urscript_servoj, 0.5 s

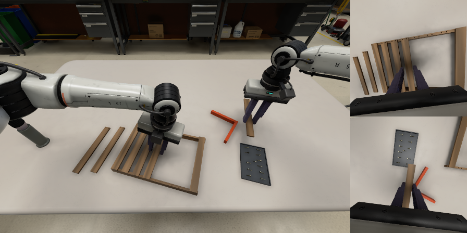R joints 102 47 -112 87 -81 77 -128, 516 -297 94, 0 0 -100, 26 97 0, 24. L joints 87 17 -101 101 -99 90 71, 411 68 49, 6 19 -98, -25 -95 -20, 33. Torso joints 313. Base. Head 0 48. Camera 149 0 520, 67 0 -74, 0 -100 0
servoj([1.7730, 0.8277, -1.9501, 1.5156, -1.4199, 1.3520, -2.2389]) # right
rq_move(208) # right
servoj([1.5262, 0.2903, -1.7568, 1.7667, -1.7253, 1.5697, 1.2392]) # left
rq_move(190) # left
set_torso([0.313])
set_base([0.000, 0.000, 0.0000])
set_head([0.0004, 0.8382])

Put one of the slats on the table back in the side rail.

servoj([1.7734, 0.8273, -1.9501, 1.5163, -1.4203, 1.3523, -2.2378]) # right
rq_move(255) # right
servoj([1.5779, 0.5162, -1.7039, 1.8865, -1.6733, 1.5743, 1.1201]) # left
rq_move(152) # left
